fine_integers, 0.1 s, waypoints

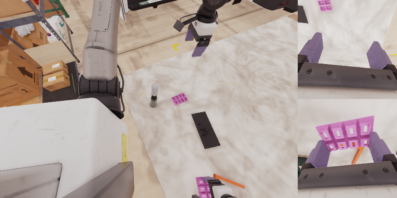R 395 -148 851, -1 0 -100, 8 100 0, 85. L 411 432 1082, 0 -1 -100, 0 100 -1, 94. Base. Camera 168 60 1378, 5 42 -91, 99 -12 0
39547,-14802,85102,-1221,-31321,-29,8462,41124,43239,108200,15,-31387,103,9400,0,0,0

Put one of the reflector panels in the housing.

40824,-17258,85059,-899,-31287,37,7985,41121,43240,108170,16,-31376,87,9400,0,2,-3
